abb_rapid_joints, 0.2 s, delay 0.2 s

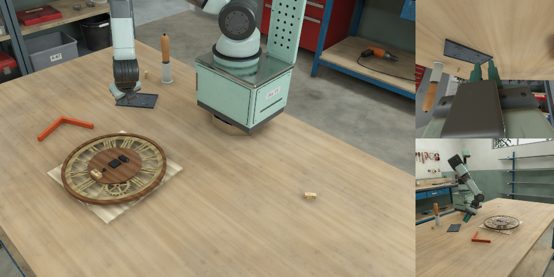R joints 57 61 35 125 -99 67 -24, 268 -313 72, -26 -55 -80, 96 -19 -19, 18. Camera 889 698 791, -57 -54 -62, -70 71 2
MoveAbsJ [56.7,60.9,34.9,124.8,-98.9,66.9,-23.8], vmax, fine, tool0;
g_MoveTo 18.1;

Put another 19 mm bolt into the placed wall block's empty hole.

MoveAbsJ [55.0,66.3,22.5,130.4,-117.9,77.5,-9.7], vmax, fine, tool0;
